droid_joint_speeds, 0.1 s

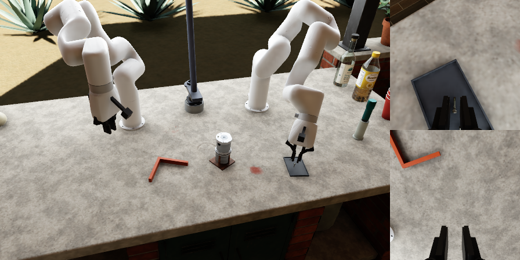R joints 56 -37 -54 127 -30 78 -32, 431 -411 270, 0 0 -100, 72 -69 0, 17. L joints -69 31 71 145 61 -5 -109, 514 314 46, 44 -36 -82, -63 -78 0, 12. Camera 1367 -335 930, -77 19 -61, 24 97 0

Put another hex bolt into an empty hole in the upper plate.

[0.00, 0.00, 0.00, 0.00, 0.00, 0.00, 0.00, 0.81, 0.16, 0.04, -0.11, -0.05, 0.01, -0.07, 0.06, 0.86]
